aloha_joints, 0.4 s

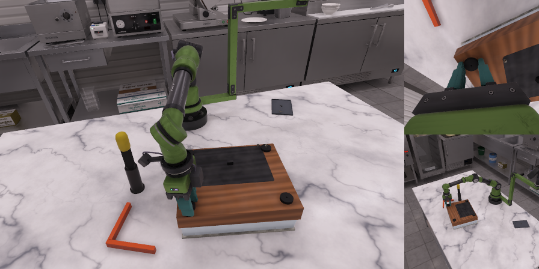R joints 2 53 -22 55 -130 -89 119, 560 -96 112, 4 10 -99, -91 41 0, 32. Camera 941 -127 592, -80 16 -58, 23 97 -5
[0.030, 0.921, -0.385, 0.960, -2.261, -1.562, 2.070, 0.34]

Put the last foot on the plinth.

[0.029, 0.915, -0.387, 0.976, -2.262, -1.543, 2.055, 0.50]
